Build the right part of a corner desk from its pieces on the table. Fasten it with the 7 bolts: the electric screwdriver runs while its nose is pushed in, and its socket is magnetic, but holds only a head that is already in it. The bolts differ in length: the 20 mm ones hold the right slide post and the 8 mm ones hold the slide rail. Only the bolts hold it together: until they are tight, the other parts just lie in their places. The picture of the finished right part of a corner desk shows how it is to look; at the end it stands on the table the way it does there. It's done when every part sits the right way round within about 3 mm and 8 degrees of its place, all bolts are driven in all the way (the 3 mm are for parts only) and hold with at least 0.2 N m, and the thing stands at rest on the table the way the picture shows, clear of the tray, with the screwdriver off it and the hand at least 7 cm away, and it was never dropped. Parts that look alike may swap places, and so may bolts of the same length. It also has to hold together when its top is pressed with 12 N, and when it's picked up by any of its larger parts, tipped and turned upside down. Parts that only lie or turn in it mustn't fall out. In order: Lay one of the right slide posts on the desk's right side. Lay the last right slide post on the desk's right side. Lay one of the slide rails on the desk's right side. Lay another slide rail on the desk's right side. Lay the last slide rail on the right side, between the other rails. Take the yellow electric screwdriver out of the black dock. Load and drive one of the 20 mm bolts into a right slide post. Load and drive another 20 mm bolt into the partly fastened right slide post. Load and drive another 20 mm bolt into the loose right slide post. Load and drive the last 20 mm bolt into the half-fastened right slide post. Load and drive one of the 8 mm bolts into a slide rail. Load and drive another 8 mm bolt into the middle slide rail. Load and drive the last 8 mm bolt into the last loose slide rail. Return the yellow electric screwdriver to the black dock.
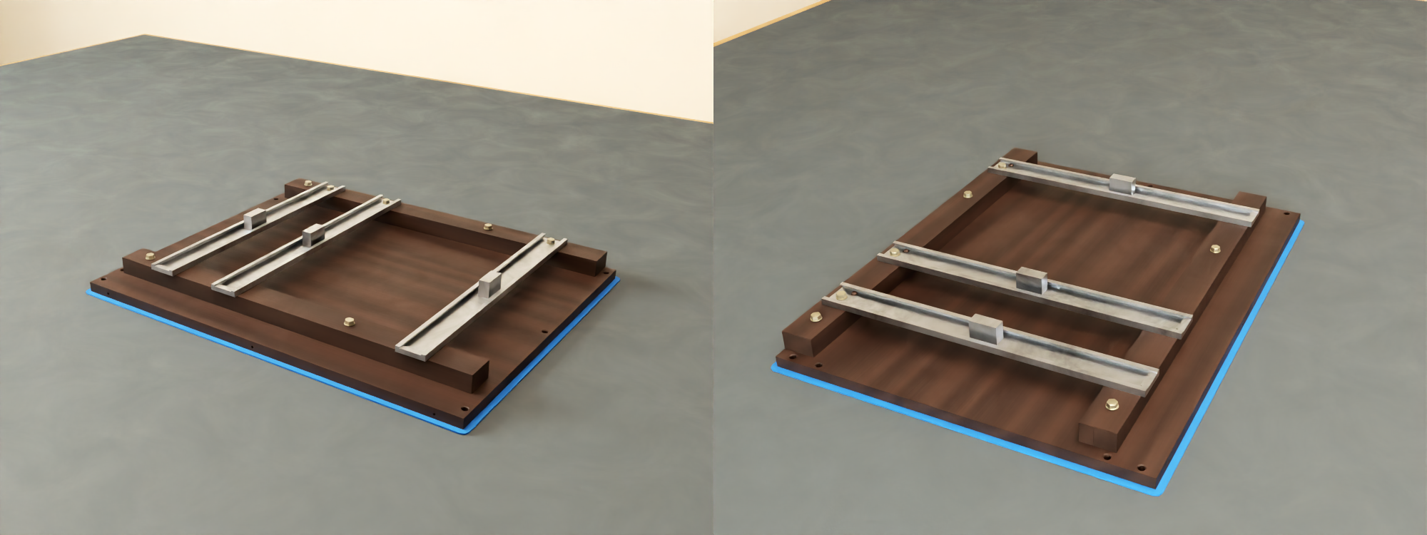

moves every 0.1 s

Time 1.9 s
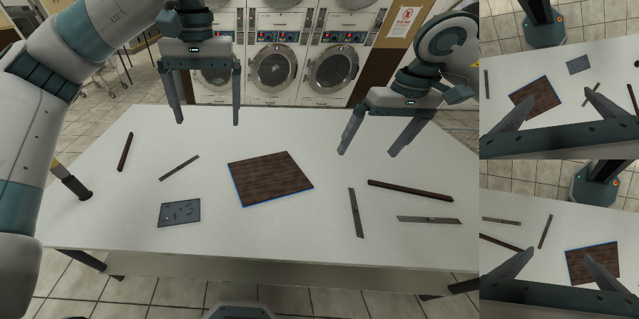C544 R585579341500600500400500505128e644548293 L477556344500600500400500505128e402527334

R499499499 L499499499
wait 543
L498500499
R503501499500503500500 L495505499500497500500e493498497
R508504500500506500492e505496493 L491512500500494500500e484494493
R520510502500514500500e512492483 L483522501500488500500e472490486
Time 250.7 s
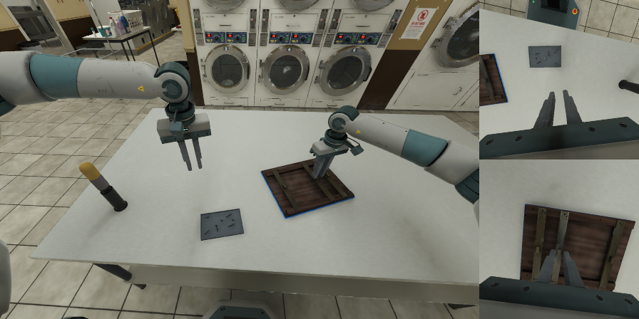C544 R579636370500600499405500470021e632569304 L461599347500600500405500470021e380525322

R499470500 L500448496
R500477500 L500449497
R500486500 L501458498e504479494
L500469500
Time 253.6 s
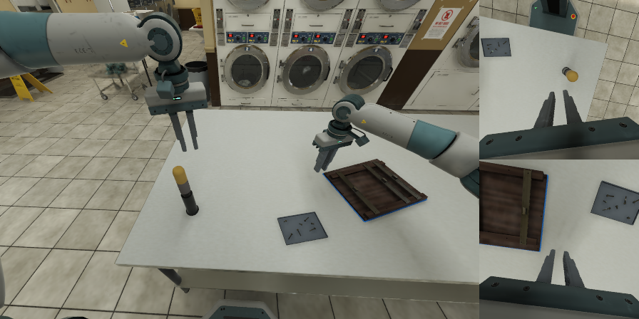C544 R579629371500600499405500470021e633565305 L461580347500600500405499470021e381514318

B500576499
B500574499
B500572499
B500568499
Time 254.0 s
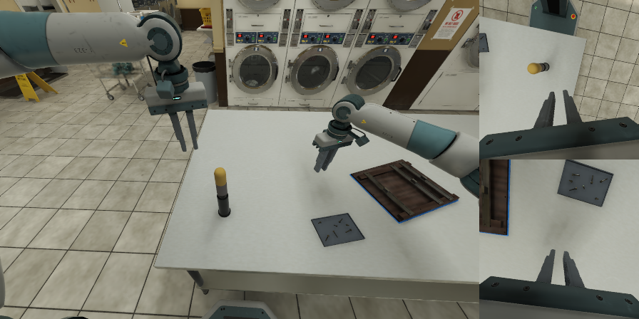C544 R579628371500600499405500470021e633565305 L461580347500600500405500470021e381514319

B500564500
B500560500
B500555499
B500549499
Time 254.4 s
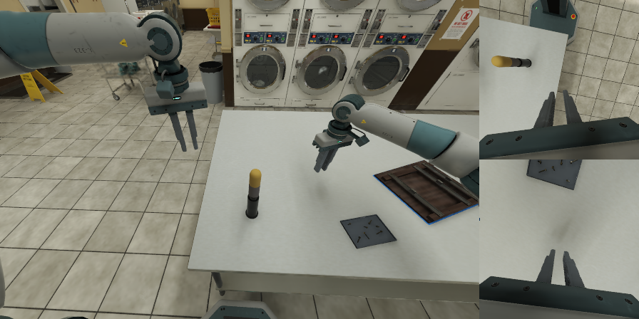C544 R579628371500600499405500470021e633565305 L461580347500600500405500470021e381514318

B500543499
B501536500
B500528500
B500521500
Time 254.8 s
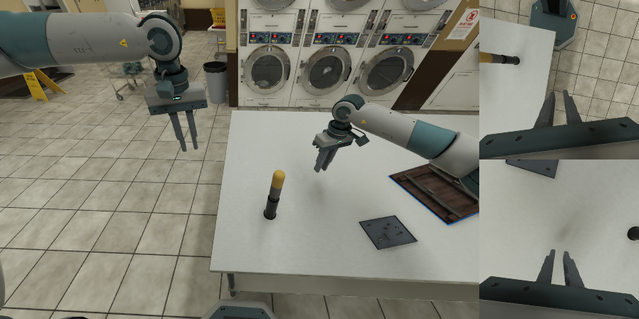C544 R579628371500600499405500470021e633565305 L461580347500600500405500470021e382514318

B500513499
B500506500
hold
hold
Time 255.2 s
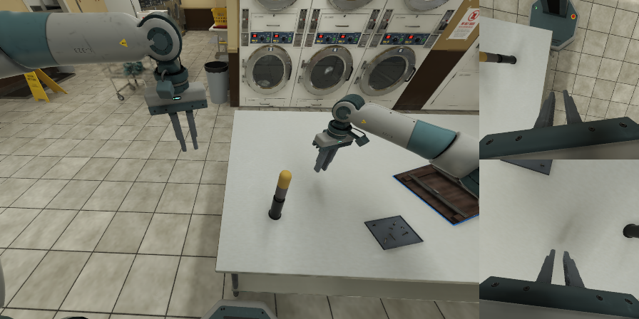C544 R579628371500600499405500470021e633565305 L461580347500600500405500470021e381514318

hold
hold
hold
hold
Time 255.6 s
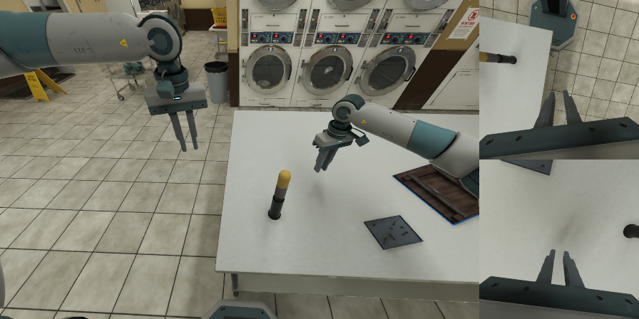C544 R579628371500600499405500470021e633565305 L461580347500600500405500470021e381514318

hold
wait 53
R500499499500500500506
R498495498500502500500
R497491496500506500506
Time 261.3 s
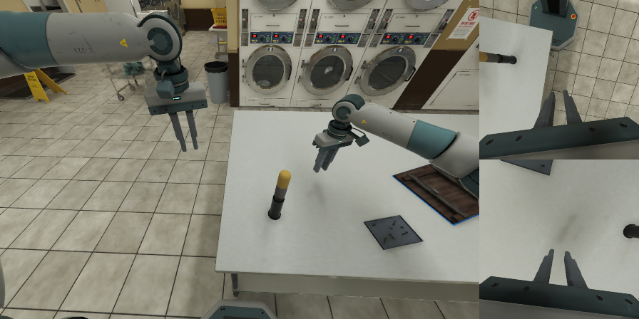C544 R579628371500600499405500470027e633565305 L461580347500600500405500470021e381514318

R492480493500512500500
R487470489500520500510
R480459485500527500500
R474452481500533500509
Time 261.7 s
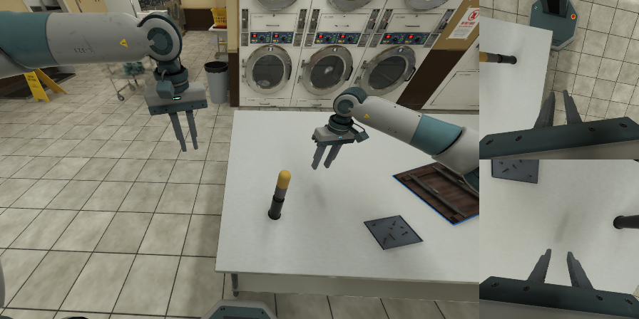C544 R575621368500600499401500488041e633562306 L461580347500600500405499470021e381514318

R471447479500536500500
R470444478500537500509e491467511
R471443478499538500500e491456510
R473442478499538500510e491446508 Le501502501
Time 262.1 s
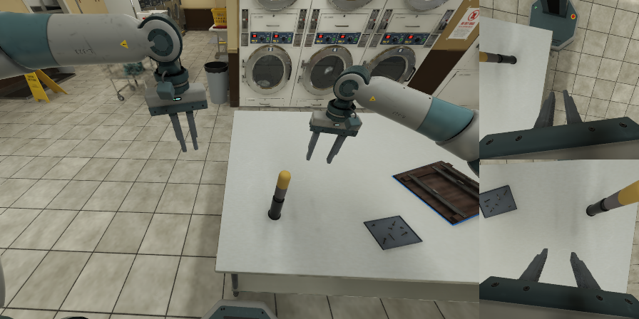C544 R566605362500600500404500527058e631554308 L461581347499600500405499470021e381514319

R473442477499539500500
R473442476500539500506e488447504
R472444476500539500500e486449503
R472450476500538500500
